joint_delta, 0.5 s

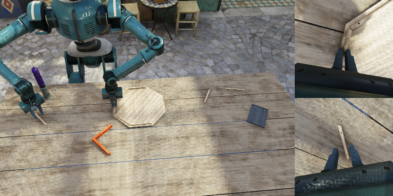R joints 78 50 -100 97 -100 72 7, 460 -251 55, 0 0 -100, 67 -75 0, 30. L joints 77 42 -103 106 -107 72 -111, 410 167 37, 0 0 -100, -2 100 0, 8. Torso joints 389. Base. Camera 1292 279 1064, -66 6 -75, 9 100 0

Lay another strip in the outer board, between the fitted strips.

L491498496491493491497492 B500500500
